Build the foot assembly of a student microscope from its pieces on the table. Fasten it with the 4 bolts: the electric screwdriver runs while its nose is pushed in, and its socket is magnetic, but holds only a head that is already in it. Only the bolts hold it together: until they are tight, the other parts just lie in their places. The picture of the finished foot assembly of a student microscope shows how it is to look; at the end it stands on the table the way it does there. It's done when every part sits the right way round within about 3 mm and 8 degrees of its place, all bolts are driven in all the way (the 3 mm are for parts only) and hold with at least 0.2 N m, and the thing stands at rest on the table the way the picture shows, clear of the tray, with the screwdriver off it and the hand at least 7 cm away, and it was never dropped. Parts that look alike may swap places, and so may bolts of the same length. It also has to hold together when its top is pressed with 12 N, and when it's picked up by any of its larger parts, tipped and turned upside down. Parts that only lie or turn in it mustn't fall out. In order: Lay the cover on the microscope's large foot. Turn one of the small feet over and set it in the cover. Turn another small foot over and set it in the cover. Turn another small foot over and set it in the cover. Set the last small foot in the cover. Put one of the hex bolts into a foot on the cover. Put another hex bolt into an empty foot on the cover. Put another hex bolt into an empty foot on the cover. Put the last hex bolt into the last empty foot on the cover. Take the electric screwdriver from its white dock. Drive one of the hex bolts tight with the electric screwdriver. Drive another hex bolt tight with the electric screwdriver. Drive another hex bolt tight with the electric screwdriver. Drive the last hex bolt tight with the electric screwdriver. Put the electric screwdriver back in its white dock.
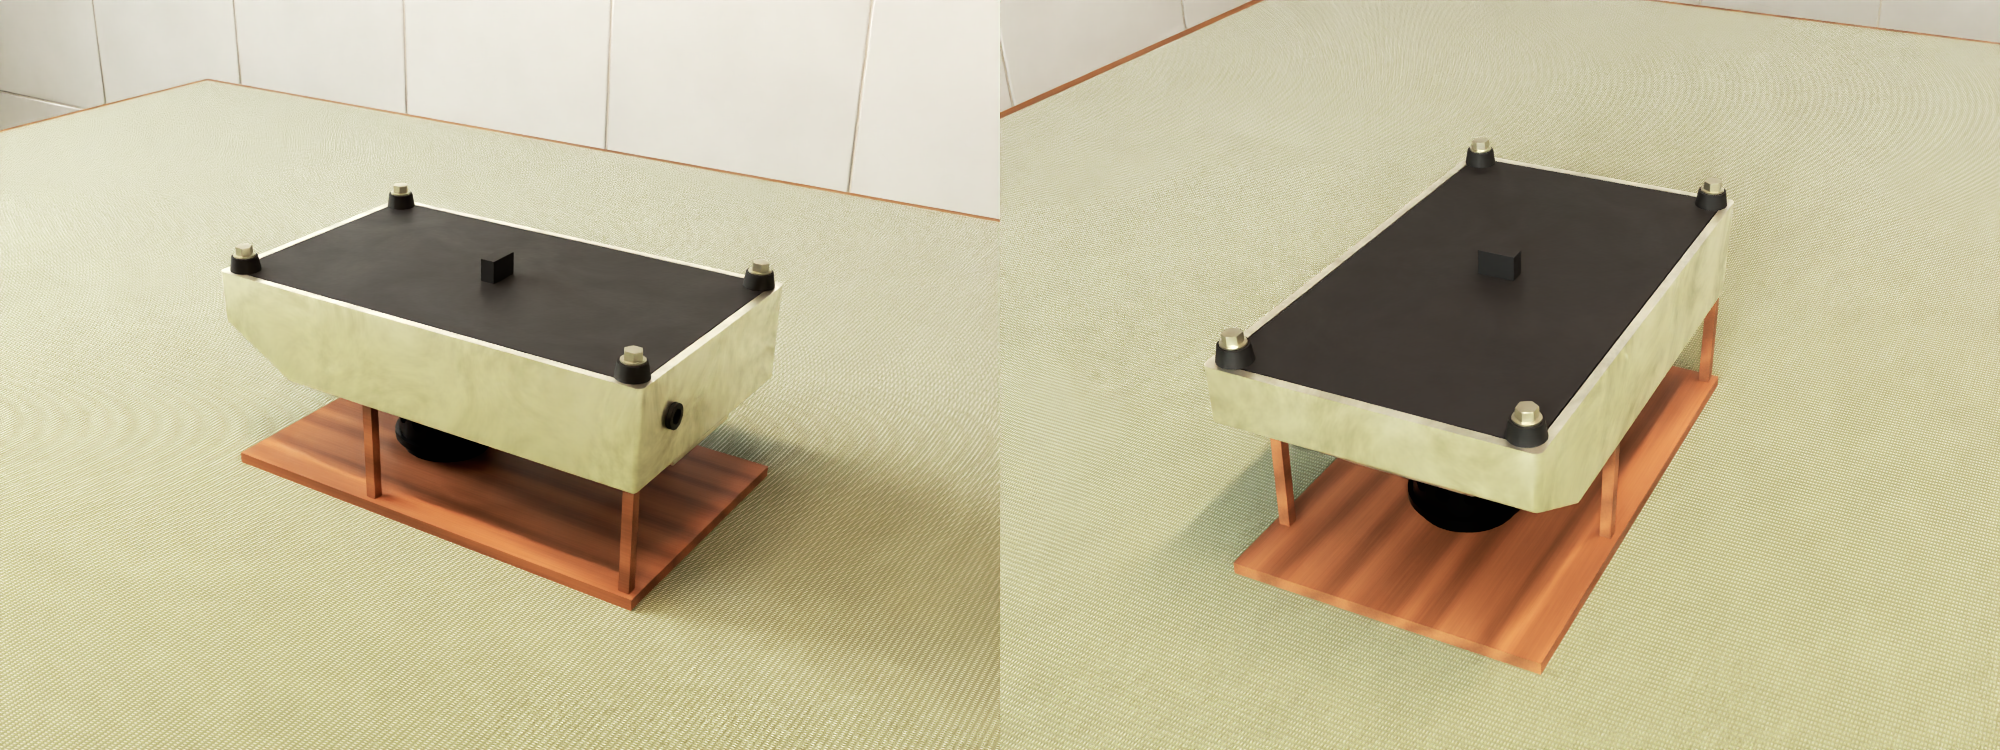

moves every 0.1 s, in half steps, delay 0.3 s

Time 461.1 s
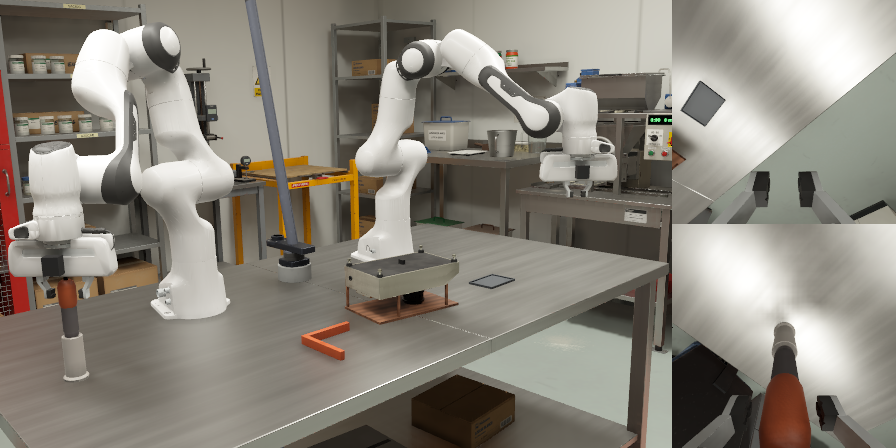C511 R367596559500600499600500493054e384476652 L665578703500600500600500492024e568479755

hold
R500500500
hold
hold
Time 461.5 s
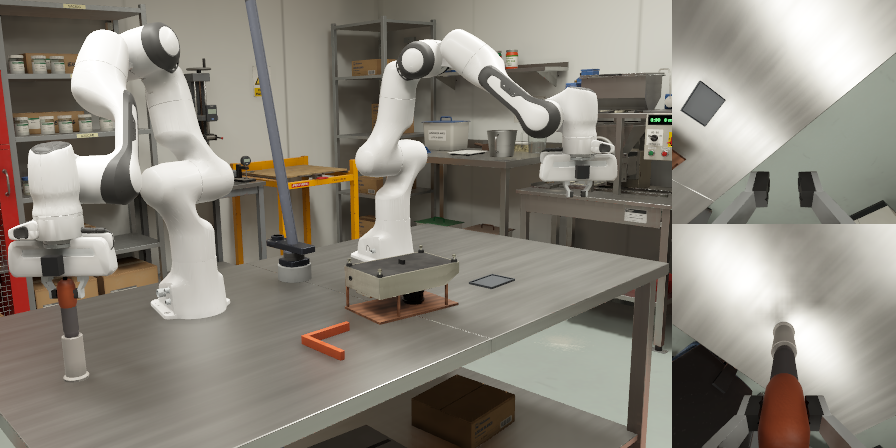C511 R367596559500600499600500493034e383476652 L665578703500600500600500492024e568479755

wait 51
R500492500
R500480500
R502462499
R502442499
R500426500
R500418500
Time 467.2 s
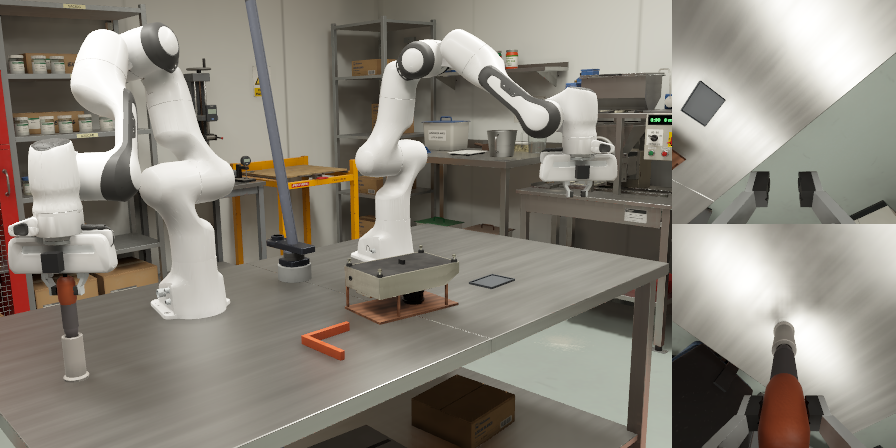C511 R367593559500600499600500493034e382476654 L665578703500600500600500492024e568479755

R500416500
R500416500
R503420500e485512538
R508426501
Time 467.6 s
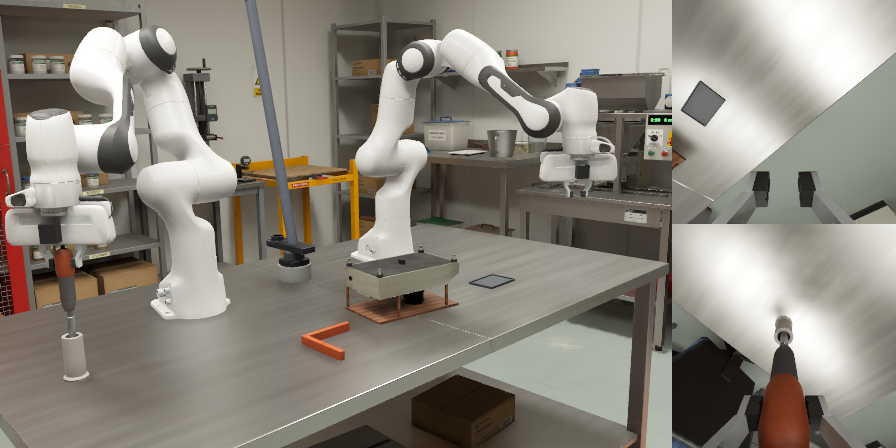C511 R367578559500600499600500493034e378478666 L665578703500600500600500492024e568479755

R524438510
R544452520
R567470528
R585486533
